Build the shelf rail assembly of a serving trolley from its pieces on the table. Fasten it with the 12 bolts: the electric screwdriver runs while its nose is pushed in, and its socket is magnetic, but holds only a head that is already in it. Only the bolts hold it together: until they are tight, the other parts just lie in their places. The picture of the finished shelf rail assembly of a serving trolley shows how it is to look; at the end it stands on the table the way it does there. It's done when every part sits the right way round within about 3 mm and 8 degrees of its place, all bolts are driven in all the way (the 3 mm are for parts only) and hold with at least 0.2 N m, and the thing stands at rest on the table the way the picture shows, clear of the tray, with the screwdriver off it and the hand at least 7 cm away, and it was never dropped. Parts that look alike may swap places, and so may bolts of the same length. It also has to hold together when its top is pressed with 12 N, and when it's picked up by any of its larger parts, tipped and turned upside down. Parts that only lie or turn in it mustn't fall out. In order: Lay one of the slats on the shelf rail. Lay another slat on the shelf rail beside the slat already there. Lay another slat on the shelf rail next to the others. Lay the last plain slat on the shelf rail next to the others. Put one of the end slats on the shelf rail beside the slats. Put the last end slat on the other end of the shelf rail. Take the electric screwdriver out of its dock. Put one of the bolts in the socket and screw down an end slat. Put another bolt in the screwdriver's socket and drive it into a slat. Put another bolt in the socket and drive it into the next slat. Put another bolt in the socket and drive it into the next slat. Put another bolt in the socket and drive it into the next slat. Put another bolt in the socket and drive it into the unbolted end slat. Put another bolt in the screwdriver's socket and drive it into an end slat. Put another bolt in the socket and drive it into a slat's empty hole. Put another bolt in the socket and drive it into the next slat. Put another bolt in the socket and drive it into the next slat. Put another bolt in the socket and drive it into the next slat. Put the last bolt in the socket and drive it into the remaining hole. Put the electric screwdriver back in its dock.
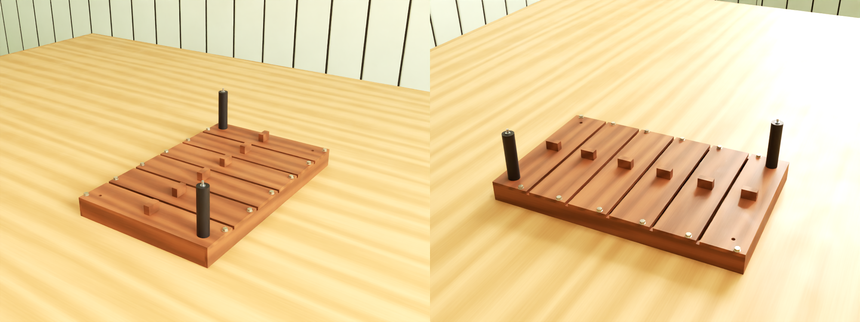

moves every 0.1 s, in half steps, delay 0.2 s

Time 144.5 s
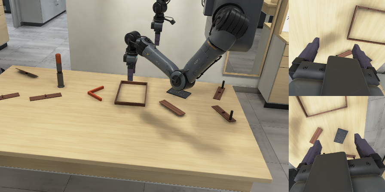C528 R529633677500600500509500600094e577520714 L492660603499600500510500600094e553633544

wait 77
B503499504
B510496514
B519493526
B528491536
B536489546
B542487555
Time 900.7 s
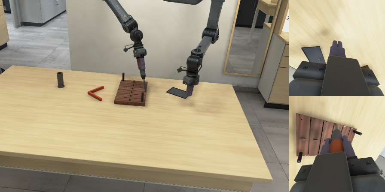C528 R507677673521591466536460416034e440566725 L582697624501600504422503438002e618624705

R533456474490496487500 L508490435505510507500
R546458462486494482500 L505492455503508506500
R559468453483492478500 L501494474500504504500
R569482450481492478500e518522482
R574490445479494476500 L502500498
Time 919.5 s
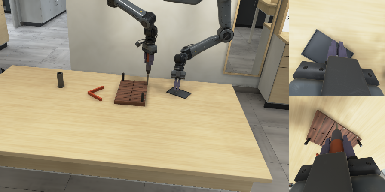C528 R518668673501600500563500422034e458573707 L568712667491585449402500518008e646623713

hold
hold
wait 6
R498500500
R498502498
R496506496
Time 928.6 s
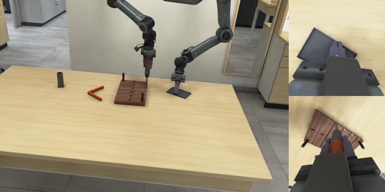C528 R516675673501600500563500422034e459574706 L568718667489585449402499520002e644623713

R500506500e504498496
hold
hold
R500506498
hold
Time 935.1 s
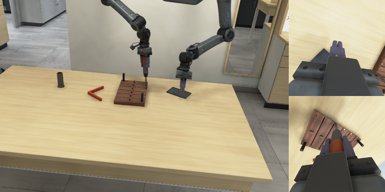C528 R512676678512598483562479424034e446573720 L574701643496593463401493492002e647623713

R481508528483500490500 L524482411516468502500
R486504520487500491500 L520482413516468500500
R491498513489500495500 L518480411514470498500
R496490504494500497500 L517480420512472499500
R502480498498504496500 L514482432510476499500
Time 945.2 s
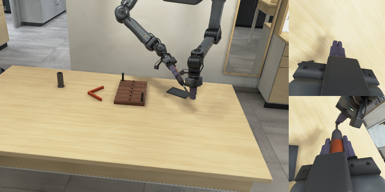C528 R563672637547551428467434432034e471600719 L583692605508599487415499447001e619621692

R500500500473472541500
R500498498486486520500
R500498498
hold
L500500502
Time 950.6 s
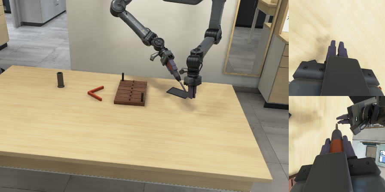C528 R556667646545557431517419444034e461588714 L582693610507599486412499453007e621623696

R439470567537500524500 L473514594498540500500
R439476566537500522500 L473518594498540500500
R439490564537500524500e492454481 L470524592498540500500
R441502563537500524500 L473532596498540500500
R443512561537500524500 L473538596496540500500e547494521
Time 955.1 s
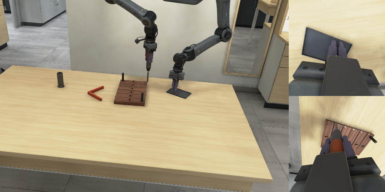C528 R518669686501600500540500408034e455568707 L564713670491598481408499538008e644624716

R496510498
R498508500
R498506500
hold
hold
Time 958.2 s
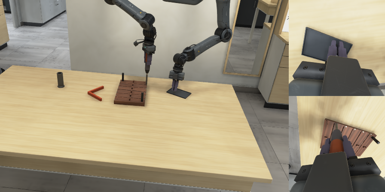C528 R517673686501600500540500408034e454569708 L565714670491598481408499538008e644624717

R500504498 L500518500500498500500e495498491
R500504500 L498516498
R500506500 L500512498
R500508500 L500506502
L500502502
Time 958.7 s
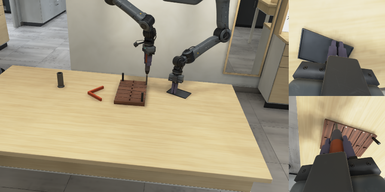C528 R517674686501600500540500408034e455570708 L564718670492598481407499538008e642624715

R500506500
hold
L500500502500500500492
hold
hold
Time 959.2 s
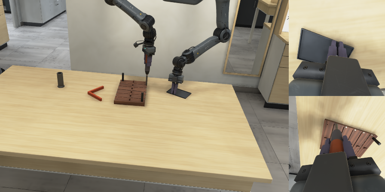C528 R517675686501600500540500409034e455570708 L564719670491598481407499538008e641624715

hold
hold
hold
R500506500
hold
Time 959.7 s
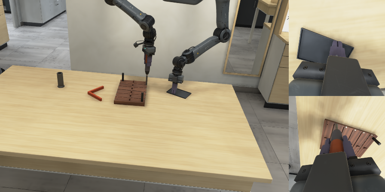C528 R517675686501600500540500409034e455570708 L564719670491598481407499538002e641624715

hold
hold
hold
hold
R500506502
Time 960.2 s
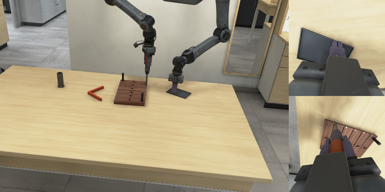C528 R517675686501600500540500409034e455570708 L564719670491598481407499538002e641624715

hold
hold
hold
R500506500
hold
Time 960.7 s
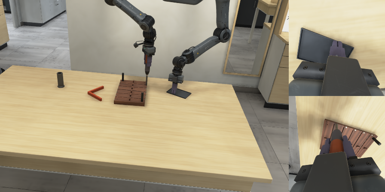C528 R517675686501600500540500409034e455570708 L564719670491598481407499538002e641624715

hold
hold
hold
hold
R500506502
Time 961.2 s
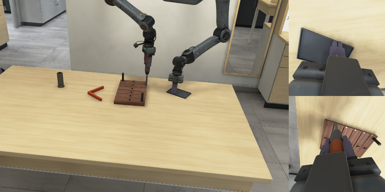C528 R517675686501600500540500409034e455571708 L564719670491598481407499538002e641624715

hold
hold
R500506502
hold
hold
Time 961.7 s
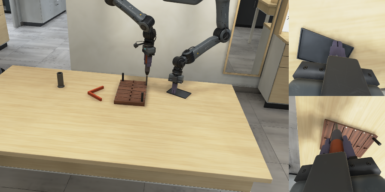C528 R517676686501600500540500409034e455571708 L564719670491598481407499538002e641624715

R500506500
hold
hold
hold
hold
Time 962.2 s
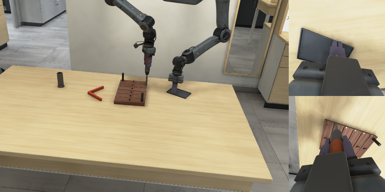C528 R517676686501600500541500409034e455571708 L564719670491598481407499538002e641624715

hold
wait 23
R500502502 L502494498
R498502502 L502484496500498500500
R496500504496500498500 L506468483502492502500
R493498511494500497500 L512458466506486503500
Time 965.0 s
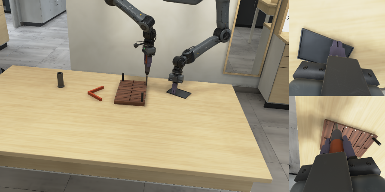C528 R517676686501600500540500409034e455571708 L564718670491598480407499537002e642624715

R488500518489500493500 L516454444511478505500
R483502524485500490500 L517454425515470504500
R481502528482502488500 L521460417517466504500
R481504530482500488500 L526466410517464504500
R483508530480500488500 L527472404516462502500
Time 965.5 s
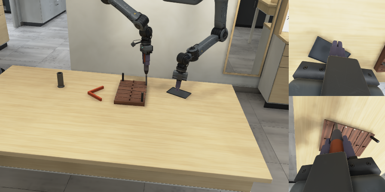C528 R514675690508599488540486409034e447570717 L568706656491599488402493518002e638625720

R481508528480500488500 L527476404516462500500
R483510526484500488500 L527476406518462500500
R486508522487500491500 L529476406518462500500
R492504515491500493500 L527478406516462498500
R495496511496500496500 L530480408516462498500
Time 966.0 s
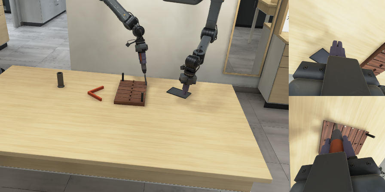C528 R509678698520593469536463414034e435570742 L576699630490599502403491480002e618625712

R500484502498500498500e495498523 L528482416516466496500
R505472491498498496500 L524486431514472496500
R513464476495498493500 L517490452508480497500
R524458461493498491500 L507494473504488498500
R540462445488496487500 L505498487
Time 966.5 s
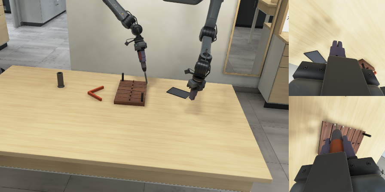C528 R509674698524590465536458416034e432570750 L583694608490599513414498450002e609618687

R552470429486494482500 L502498496500498500500
R555482421484494480500
R553490417484494482500
R553494417484494480500e527526453
R555494415482494480500
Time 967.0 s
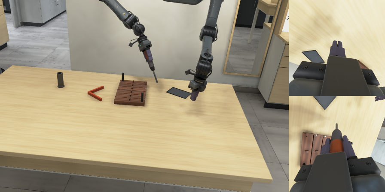C528 R521667680539581456532443424034e434571743 L583693606490598514416499446002e609617683

R556496415482494480500
R560500414484494480500
R562504412484494482500
R560506414482496482500e554538449
R554506425484496482500
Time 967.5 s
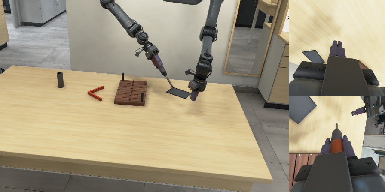C528 R538666656556564448524427436034e444580730 L583693606490598514416499446002e609617683

R545508438488496485500
R531506454491498491500
R520502467493500495500
R508500485496500496500
hold
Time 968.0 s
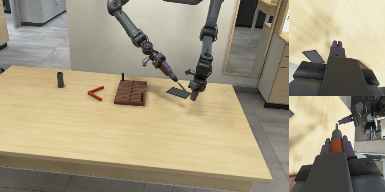C528 R550668639565550443516418445034e457589720 L583693606490598514416499446002e609617683

hold
hold
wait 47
R502498498
R504500496
R505504491
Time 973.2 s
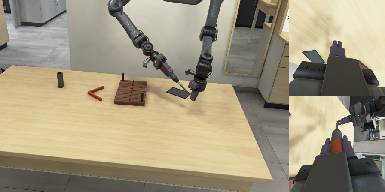C528 R551668638566549443515417446034e459590719 L583693606490598514416499446002e609617683

R510506485
R514508480
R514510478
R512512480
R511508487
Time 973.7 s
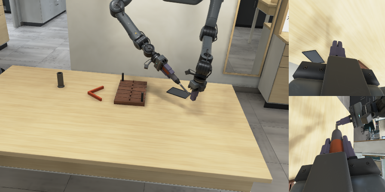C528 R553670635566549443515417446034e462592717 L583693606490598514416499446002e609617683

R507504491 L500498500
R501502494
hold
hold
R502500500
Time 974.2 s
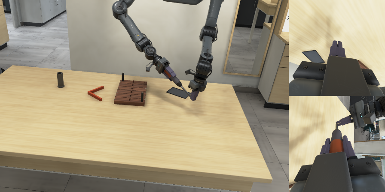C528 R556673632566549443515417446034e467594715 L583693606490599514416499446002e609617683

R502500502
R506498503
R513496509498508504500
R520496514500516502500
R524498519513534486500 L500500500
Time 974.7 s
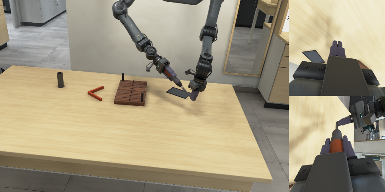C528 R556672632565549442515417446034e467594715 L583693606490599514416499446002e609617683

R526498519527548469500e518540534
R526496517531554458500
R521498512533550454500
R513500507532544450500
R504500502532538446500
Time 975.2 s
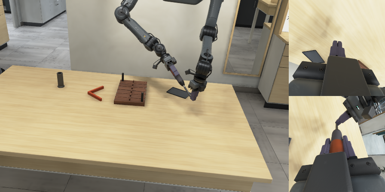C528 R563672637548551428473431433034e470603723 L583693606490599514416499446001e609616683

R500498498534536446500
R500498498534536446500e513520527
R502498498532536446500
R502498500529532452500
R502498500517518472500
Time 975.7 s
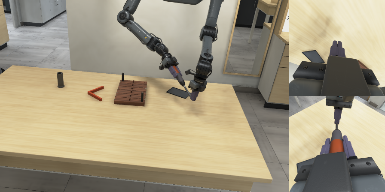C528 R564672637547550427424481438034e475611733 L583693605490599514416499446001e609616683

R502498498505506489500
R502498498
hold
hold
hold
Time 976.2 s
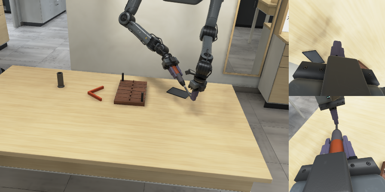C528 R564672637546550427415502447034e478614737 L583693605490599514416499446000e609616682

L500502500502500500514
L500502500502500500512
L500500500
hold
hold
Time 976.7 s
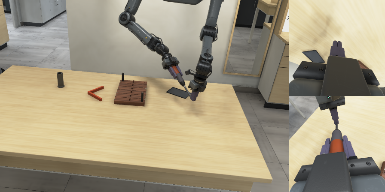C528 R564672637546551427415502447034e478614736 L583694606490598515416500446006e609616682

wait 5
R498498500
R496496504
R495490511
R492486517
R490486517
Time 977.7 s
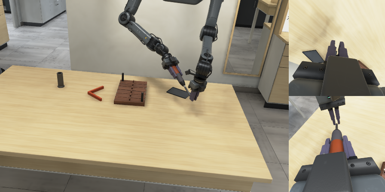C528 R564672637547551428415502447034e477614737 L583693606490598515416500446012e609616682

R490488515
R493488509
R496494504
hold
hold
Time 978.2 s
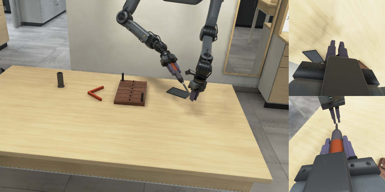C528 R561669641547551428415502447034e473613740 L583693606490598515416500446012e609616682

hold
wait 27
R498496500
R493492509499496506500 L506496503498502500500
R484488522500492516500 L515494510496504498518
R471482542503486528500e452472500 L528490519494508497500
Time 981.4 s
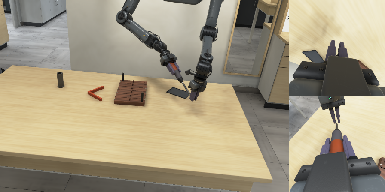C528 R561668642547551428416501446034e473613740 L584693606490598515416500446012e609616682

R457474559505478540500 L539482526489510495500
R448468571506468548500 L552474532487512495500
R445468579508462551500 L559470537487514493500
R445472579510458553500 L556470532489514493500
R447478577512454551500 L547476525491512493500
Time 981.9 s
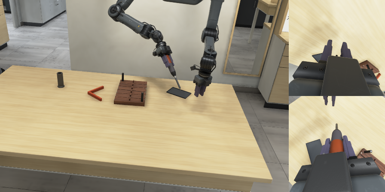C528 R550662657540569440433477430034e459604741 L594688613495600506411498455030e615622694

R448486573514450549500e474454463 L534484516493508495500
R450494572516450547500 L520492512496504496500
R448504569517448542500 L509496505
R448512569521446540500
R448518569523444538500e507470453 L500500500
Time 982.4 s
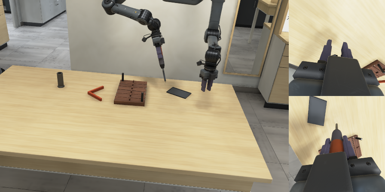C528 R536658678524590465486467407034e449591734 L604683618500600499408500462030e622625706

R452526568524444533500e506458447
R457530561525450527500e506454445
R459530549523458522500e506458449
R472524535518468514500e507466459
R482516522511480507500e507472471
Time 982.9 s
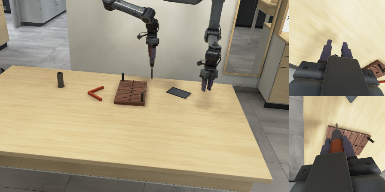C528 R523665696505600493541492409034e450581722 L604683618500600499408500462030e622625706

R491506509504490504500
hold
R500498500
hold
hold
hold
